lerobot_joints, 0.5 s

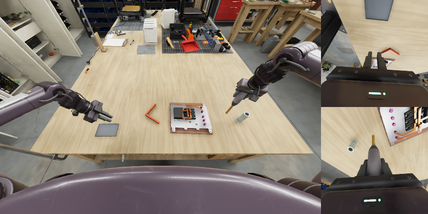R joints 105 73 -106 95 -77 -8 135, 522 -447 273, 26 -12 -96, 40 92 0, 36. L joints 72 76 -90 97 -61 25 22, 434 300 174, 0 -55 -83, 100 0 0, 15. Torso joints 793. Base. Head 0 55. Camera 128 -1 733, 57 0 -82, 0 -100 0
{"right_j1.pos": 105.1, "right_j2.pos": 73.0, "right_j3.pos": -105.9, "right_j4.pos": 94.9, "right_j5.pos": -76.6, "right_j6.pos": -7.9, "right_j7.pos": 134.7, "right_grip.pos": 33, "left_j1.pos": 72.5, "left_j2.pos": 76.0, "left_j3.pos": -90.2, "left_j4.pos": 96.9, "left_j5.pos": -61.1, "left_j6.pos": 25.4, "left_j7.pos": 22.0, "left_grip.pos": 13, "t1.pos": 793.0, "forward.pos": 0.0, "left.pos": 0.0, "turn_left.pos": 0.0, "pan.pos": -0.1, "tilt.pos": 54.9}

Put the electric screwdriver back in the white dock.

{"right_j1.pos": 106.6, "right_j2.pos": 74.2, "right_j3.pos": -107.7, "right_j4.pos": 79.8, "right_j5.pos": -78.0, "right_j6.pos": -12.3, "right_j7.pos": 144.3, "right_grip.pos": 0, "left_j1.pos": 72.7, "left_j2.pos": 76.2, "left_j3.pos": -90.1, "left_j4.pos": 97.1, "left_j5.pos": -61.3, "left_j6.pos": 25.4, "left_j7.pos": 22.1, "left_grip.pos": 13, "t1.pos": 791.4, "forward.pos": 0.0, "left.pos": 0.0, "turn_left.pos": 0.0, "pan.pos": -0.1, "tilt.pos": 54.9}
